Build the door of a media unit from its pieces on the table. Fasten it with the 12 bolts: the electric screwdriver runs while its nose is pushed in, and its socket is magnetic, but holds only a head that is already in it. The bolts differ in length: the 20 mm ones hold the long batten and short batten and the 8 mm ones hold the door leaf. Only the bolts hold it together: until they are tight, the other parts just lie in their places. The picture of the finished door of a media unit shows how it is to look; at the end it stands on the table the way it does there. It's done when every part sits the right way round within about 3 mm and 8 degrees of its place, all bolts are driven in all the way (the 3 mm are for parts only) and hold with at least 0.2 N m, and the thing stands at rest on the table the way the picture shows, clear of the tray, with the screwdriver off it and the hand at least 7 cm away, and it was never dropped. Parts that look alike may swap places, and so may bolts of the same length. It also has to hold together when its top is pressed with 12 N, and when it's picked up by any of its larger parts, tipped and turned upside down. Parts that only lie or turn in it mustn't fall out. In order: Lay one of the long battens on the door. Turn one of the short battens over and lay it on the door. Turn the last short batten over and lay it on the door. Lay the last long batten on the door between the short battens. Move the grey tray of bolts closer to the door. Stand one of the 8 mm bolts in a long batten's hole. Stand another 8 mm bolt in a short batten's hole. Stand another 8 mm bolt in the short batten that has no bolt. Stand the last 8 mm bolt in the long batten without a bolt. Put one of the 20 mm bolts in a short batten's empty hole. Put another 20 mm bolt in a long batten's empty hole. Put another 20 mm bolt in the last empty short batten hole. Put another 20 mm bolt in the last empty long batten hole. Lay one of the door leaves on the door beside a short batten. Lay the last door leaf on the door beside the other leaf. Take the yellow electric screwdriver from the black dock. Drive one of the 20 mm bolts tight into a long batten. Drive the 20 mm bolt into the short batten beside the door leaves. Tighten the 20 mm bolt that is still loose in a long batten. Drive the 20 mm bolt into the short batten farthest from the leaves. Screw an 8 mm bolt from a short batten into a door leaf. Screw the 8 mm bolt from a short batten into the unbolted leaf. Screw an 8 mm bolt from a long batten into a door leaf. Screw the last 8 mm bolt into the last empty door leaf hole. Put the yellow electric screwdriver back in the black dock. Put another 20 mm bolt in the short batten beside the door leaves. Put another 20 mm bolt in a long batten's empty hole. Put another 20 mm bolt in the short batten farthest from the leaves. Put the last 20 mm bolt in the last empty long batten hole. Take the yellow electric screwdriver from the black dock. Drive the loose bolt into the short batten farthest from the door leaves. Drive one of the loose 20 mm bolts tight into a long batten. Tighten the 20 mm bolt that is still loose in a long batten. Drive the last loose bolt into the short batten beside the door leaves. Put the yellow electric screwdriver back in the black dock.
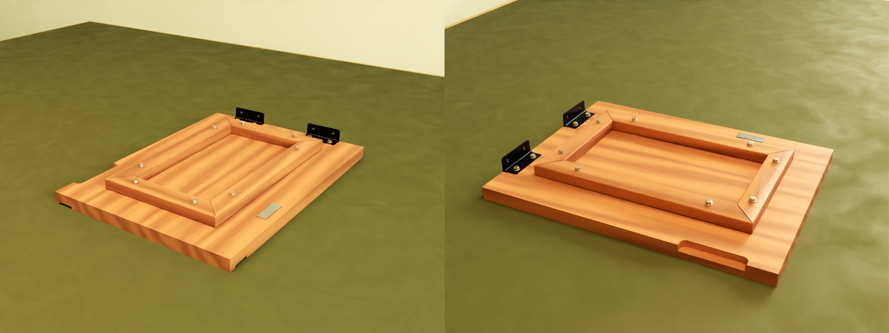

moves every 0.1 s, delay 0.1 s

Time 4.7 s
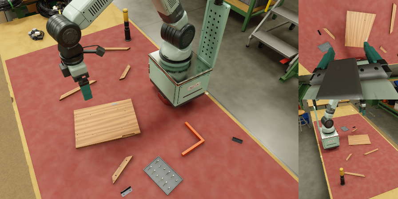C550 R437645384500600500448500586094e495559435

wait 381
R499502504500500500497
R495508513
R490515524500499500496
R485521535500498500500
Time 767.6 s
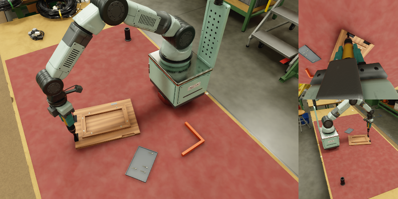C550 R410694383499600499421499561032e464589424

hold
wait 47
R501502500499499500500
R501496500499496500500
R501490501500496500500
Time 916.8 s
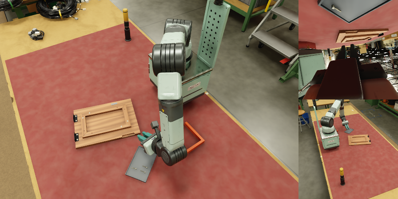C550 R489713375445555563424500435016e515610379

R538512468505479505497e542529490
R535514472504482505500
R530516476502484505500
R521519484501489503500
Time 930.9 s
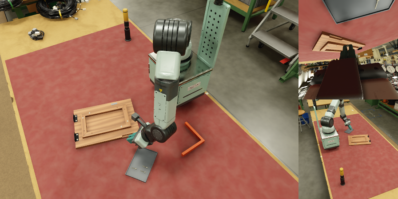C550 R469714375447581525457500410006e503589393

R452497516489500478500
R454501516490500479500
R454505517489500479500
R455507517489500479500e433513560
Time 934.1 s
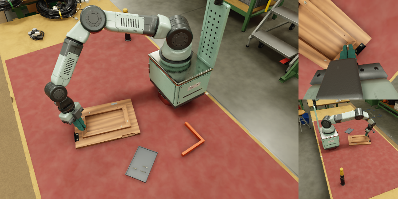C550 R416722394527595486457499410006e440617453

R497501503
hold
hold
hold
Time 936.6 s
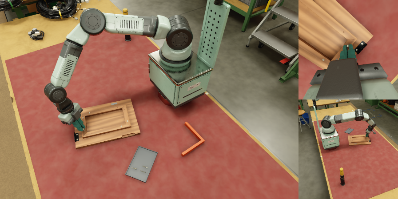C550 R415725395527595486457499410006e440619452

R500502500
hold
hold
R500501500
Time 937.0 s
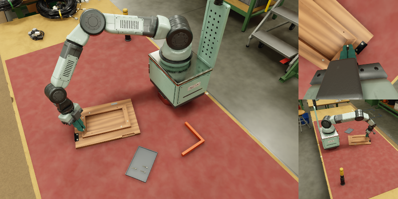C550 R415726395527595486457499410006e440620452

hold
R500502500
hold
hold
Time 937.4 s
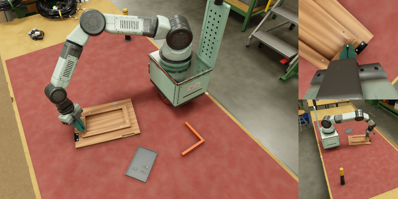C550 R415726395527595486457499410006e440620452

hold
hold
Re501497495
hold
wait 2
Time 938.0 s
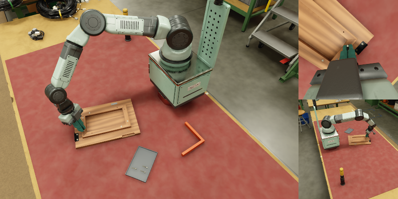C550 R415726395527595486457499410006e440619451

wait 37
R500500500500500500514
R500500500500500500508
hold
hold
R501498499
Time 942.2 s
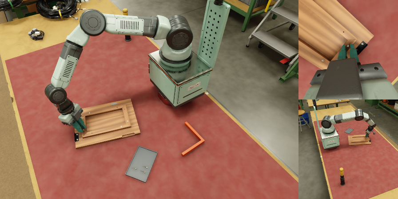C550 R415726395527595486457499410014e440619451

R504492497501500502500
R511487493502499505500
R522487487505498510500
R533490482507498515500
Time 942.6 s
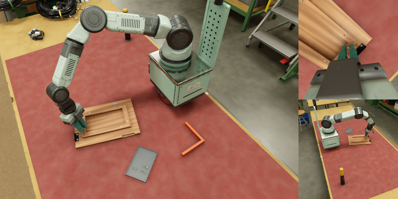C550 R420722392520598490458499409014e443610447

R538491478508498517500
R540491475509498519500
R538491476509498519500
R537491476508498518500
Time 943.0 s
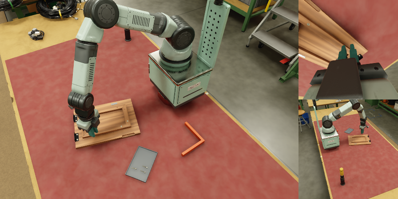C550 R436719382494600502461499408014e461594423

R536491477508498518500
R537491476508498519500
R538491476508498519500
R538493475508498519500
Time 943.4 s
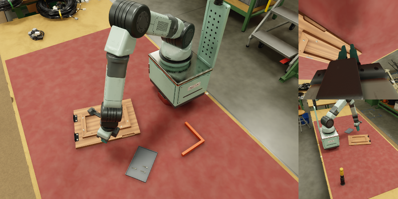C550 R449715374471595510464499407014e482589405

R540497474508498519500
R538500475508498519500
R539503473508498519500
R539505473507498520500
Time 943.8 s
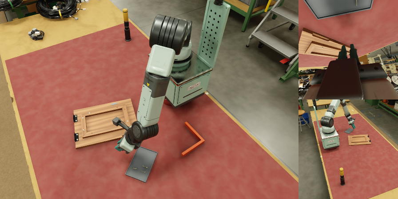C550 R467714362444580520467500406014e517596386

R539508473507498520500
R539508474507498519500
R540508474507498519500
R539508476506497518503
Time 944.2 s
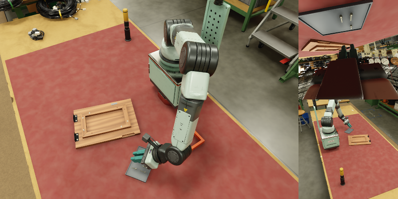C550 R484717351423559525469500405014e538613378

R534512480505498515500
R525516485503499512500
R512519493502499507496
R504518498
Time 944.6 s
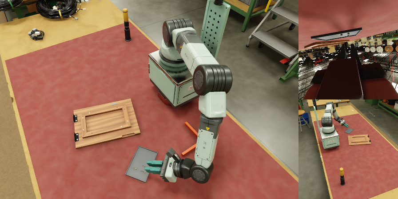C550 R495723344414544526471500404017e548631376

R500510500
R500503500500500500506
hold
hold
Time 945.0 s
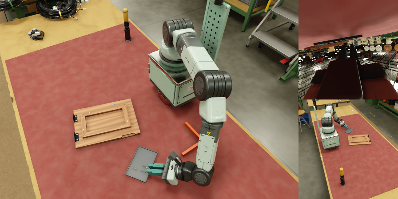C550 R495726344414543526472500404013e548633376

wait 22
R493500502
R484501505
R475501507500501500500
R470501508
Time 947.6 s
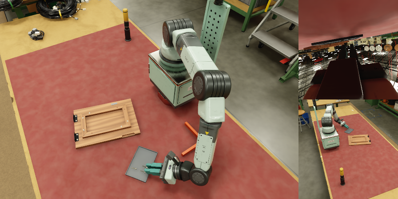C550 R490726346414543526472500404013e546633375

R474502507
R480504507500501500500
R489505504
R493507502
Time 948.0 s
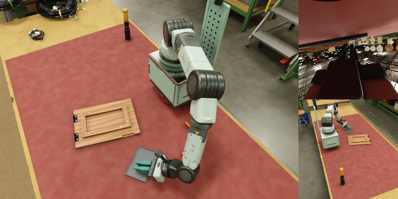C550 R481727348414543527470500405013e541633375

R497506500
hold
hold
hold
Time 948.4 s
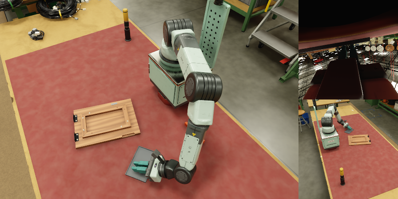C550 R479729349414543527470500405013e541634374

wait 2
R500501500
hold
R499501499
R499501499
hold
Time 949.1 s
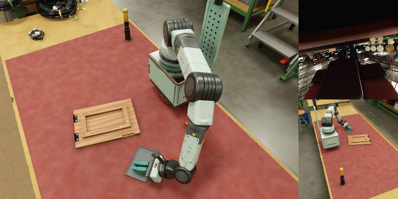C550 R479729348414543527470500405013e541635374

R500502500
hold
hold
R500501501
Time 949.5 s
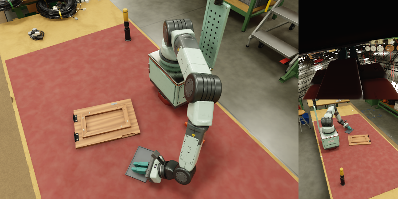C550 R479730348414543527470500405013e540635374

hold
R500501500
R500501500
R500501500
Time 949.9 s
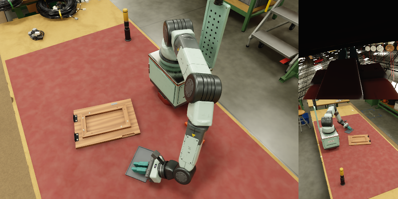C550 R479730348414543527470500405013e540635374

R500501500
R500501500500500500487
hold
hold
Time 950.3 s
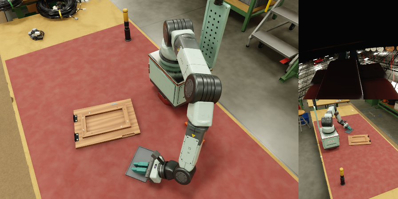C550 R479731348414543527470500405011e540636374

hold
hold
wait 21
R500498500
R500487501
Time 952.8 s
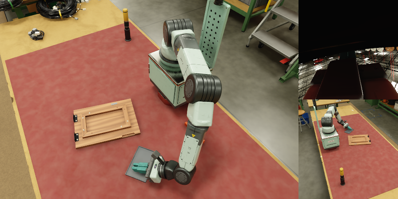C550 R479731349414543527470500405006e540636374

R499475502499500499500
R498470506499501497500
R496472513498503494500
R492478524496505489500
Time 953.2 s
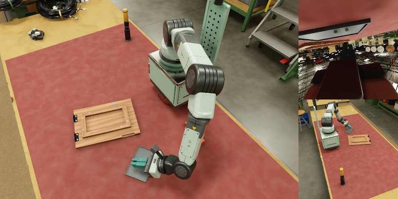C550 R478720351416548527469500405006e540622376

R489483535494507484500
R487488545492508480500
R487491548491509478500
R486493550490510477500
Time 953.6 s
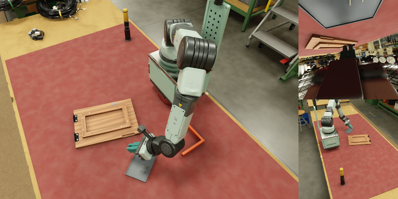C550 R473714368435570529459499409006e527599383

R487494548489509478500
R487497547488509479500
R488499546488509479500
R487503546488509479500
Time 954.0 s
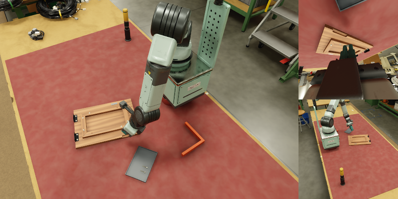C550 R467713388464591522447499415006e506583397

R486505543487508481500
R486506542487508483500
R488505538488507485500e442494553
R489505536489507485500e443499560
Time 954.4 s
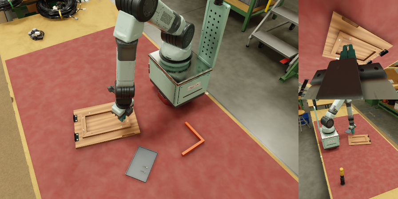C550 R462715406490599507438499422006e482578416

R491505532489506486500
R491506532489506487500
R491507532488507487500e454514581
R491507533488507487500
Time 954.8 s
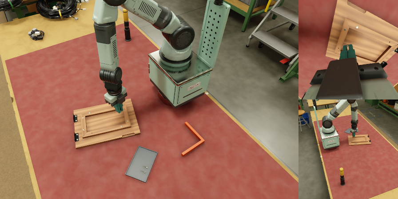C550 R458717419508599492431500428006e461581446

R491506531488506488500e472523586
R492508522491504492500
R494511513494503496500
R498509506
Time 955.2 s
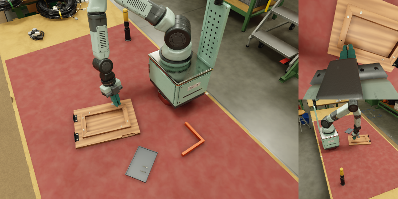C550 R455721428520596478426499432006e452589472

R499504503
hold
hold
hold
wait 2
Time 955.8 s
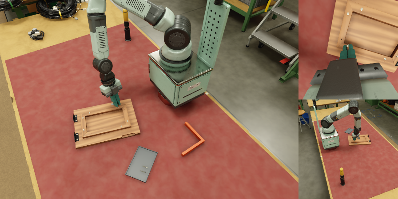C550 R455722429519595477426499433006e451590473

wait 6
R498501502
R496502505
R495502507
R494503507
hold
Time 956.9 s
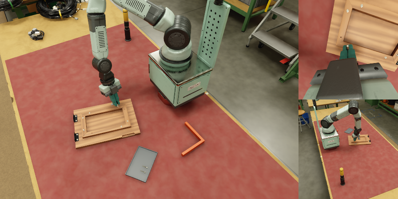C550 R453722431519595477426499433006e451591475

R498501502
hold
hold
hold
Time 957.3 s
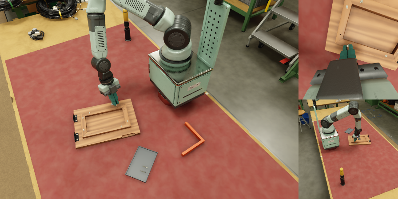C550 R452723432519595477426499433006e451592476

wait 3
R500501500
R500501499
R500502499
hold
R500501500
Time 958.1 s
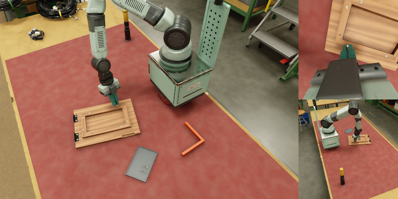C550 R452723432519595477426499433006e450592475

R500501500
R500502500
hold
R500501500
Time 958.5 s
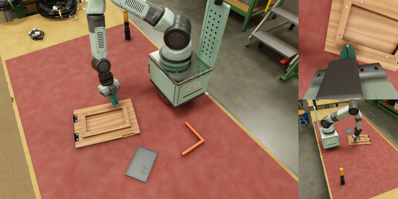C550 R452724432519595477426499433006e450593475

R500501500
hold
R500501500
R500502500
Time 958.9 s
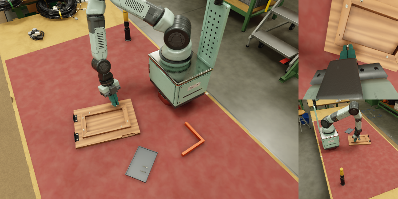C550 R452724432519595477426499433006e450593475

hold
R500501500
R500501500
hold
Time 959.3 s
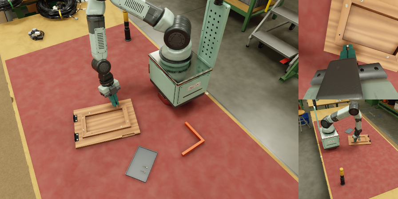C550 R452725432519595477426499433006e449593475

R500501500
R500501500
R500502500
hold
hold
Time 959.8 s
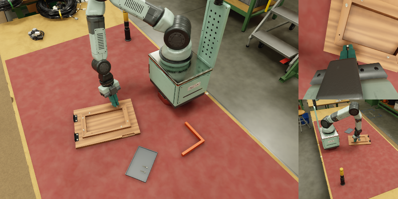C550 R452725432519595477426499433006e449594475

hold
hold
Re500502505
hold
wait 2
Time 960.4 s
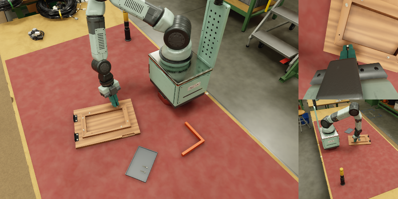C550 R452726432519595477426499433006e449594476

hold
hold
hold
hold
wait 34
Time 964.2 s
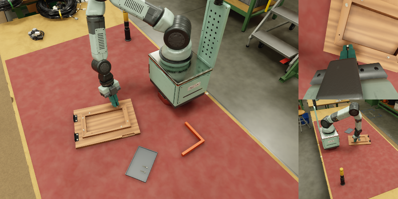C550 R452726432519595477426499433006e449594476

hold
R500500500501500500515
R500500500501500500508
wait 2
R501498499
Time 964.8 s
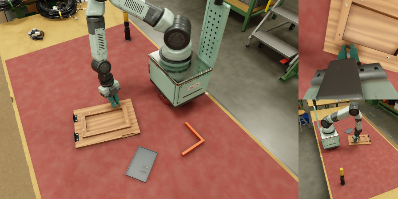C550 R452726432519596478426500433014e449594475

R503493496501499501500
R506490492503499503500
R511493484506498506500
R515499476508497508500
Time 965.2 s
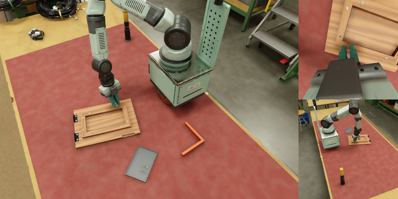C550 R454723429517597481427499432014e452589464

R516502473509496509500
R517501472510496509500
R516500473510496510500
R517500472510496510500
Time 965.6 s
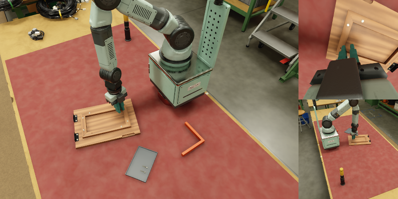C550 R461723418505600495431500428014e465584429

R518499470509496510500
R519499469509496511500
R521500466510496512500
R523499463511495512500
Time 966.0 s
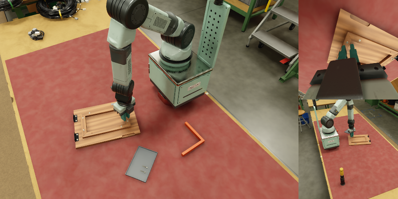C550 R467723408492600506434499425014e484584407

R524498461511495513500e580514458
R524497459512494515500
R525497457512494516500
R527497457512494516500
